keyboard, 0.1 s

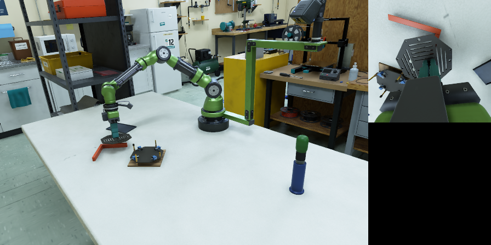R -367 523 1157, 1 99 -11, -42 11 90, 7. Camera 590, -2 38 92, 100 6 0

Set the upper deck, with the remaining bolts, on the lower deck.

> d13 r4 s17 i1 q6 j1 x7
